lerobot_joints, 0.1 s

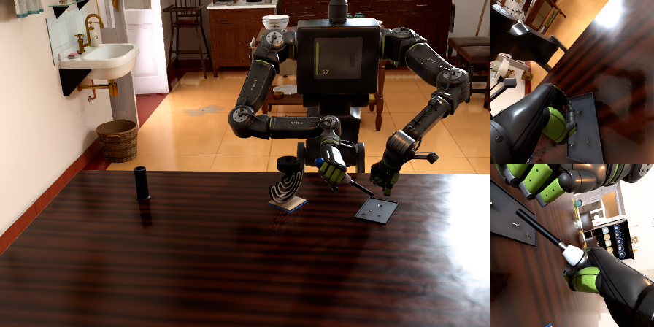R joints 47 21 -83 107 -11 -86 46, 493 -44 82, 45 -40 -80, 85 47 24, 0, tips 35 63 103, 20 37 69, 6 35 69, -9 31 65, -22 30 63. L joints 77 25 -103 67 114 -86 -144, 454 136 48, 10 -17 -98, 99 3 10, 0, tips 18 -42 106, 19 -51 107, 7 -44 67, -9 -40 60, -21 -40 54. Torso joints 432. Base. Camera 1986 -103 828, -91 -11 -40, -11 99 -4
{"right_j1.pos": 46.8, "right_j2.pos": 21.4, "right_j3.pos": -82.6, "right_j4.pos": 106.9, "right_j5.pos": -11.3, "right_j6.pos": -86.1, "right_j7.pos": 46.3, "right_grip.pos": 0, "right_thumb_x.pos": 35.1, "right_thumb_y.pos": 63.5, "right_thumb_z.pos": 102.5, "right_index_x.pos": 19.9, "right_index_y.pos": 36.7, "right_index_z.pos": 69.4, "right_middle_x.pos": 5.9, "right_middle_y.pos": 35.4, "right_middle_z.pos": 69.4, "right_ring_x.pos": -9.0, "right_ring_y.pos": 30.8, "right_ring_z.pos": 64.8, "right_little_x.pos": -21.6, "right_little_y.pos": 29.9, "right_little_z.pos": 62.5, "left_j1.pos": 77.4, "left_j2.pos": 24.8, "left_j3.pos": -103.2, "left_j4.pos": 67.3, "left_j5.pos": 114.4, "left_j6.pos": -86.3, "left_j7.pos": -143.9, "left_grip.pos": 0, "left_thumb_x.pos": 17.6, "left_thumb_y.pos": -41.5, "left_thumb_z.pos": 106.1, "left_index_x.pos": 19.5, "left_index_y.pos": -50.6, "left_index_z.pos": 107.3, "left_middle_x.pos": 6.7, "left_middle_y.pos": -43.7, "left_middle_z.pos": 67.0, "left_ring_x.pos": -9.5, "left_ring_y.pos": -40.2, "left_ring_z.pos": 59.6, "left_little_x.pos": -21.3, "left_little_y.pos": -40.4, "left_little_z.pos": 54.2, "t1.pos": 431.7, "forward.pos": 0.0, "left.pos": 0.0, "turn_left.pos": 0.0}

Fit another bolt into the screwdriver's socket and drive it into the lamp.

{"right_j1.pos": 43.0, "right_j2.pos": 19.2, "right_j3.pos": -83.8, "right_j4.pos": 105.1, "right_j5.pos": -17.2, "right_j6.pos": -90.1, "right_j7.pos": 51.0, "right_grip.pos": 0, "right_thumb_x.pos": 34.1, "right_thumb_y.pos": 65.0, "right_thumb_z.pos": 101.9, "right_index_x.pos": 20.9, "right_index_y.pos": 43.7, "right_index_z.pos": 56.4, "right_middle_x.pos": 5.7, "right_middle_y.pos": 44.4, "right_middle_z.pos": 55.9, "right_ring_x.pos": -10.0, "right_ring_y.pos": 41.8, "right_ring_z.pos": 55.0, "right_little_x.pos": -21.4, "right_little_y.pos": 38.9, "right_little_z.pos": 48.5, "left_j1.pos": 77.4, "left_j2.pos": 24.8, "left_j3.pos": -103.2, "left_j4.pos": 67.3, "left_j5.pos": 114.4, "left_j6.pos": -86.2, "left_j7.pos": -143.9, "left_grip.pos": 0, "left_thumb_x.pos": 21.6, "left_thumb_y.pos": -64.1, "left_thumb_z.pos": 88.0, "left_index_x.pos": 24.2, "left_index_y.pos": -29.5, "left_index_z.pos": 88.5, "left_middle_x.pos": 6.7, "left_middle_y.pos": -43.7, "left_middle_z.pos": 64.0, "left_ring_x.pos": -9.5, "left_ring_y.pos": -40.6, "left_ring_z.pos": 57.9, "left_little_x.pos": -21.3, "left_little_y.pos": -41.4, "left_little_z.pos": 52.3, "t1.pos": 431.8, "forward.pos": 0.0, "left.pos": 0.0, "turn_left.pos": 0.0}
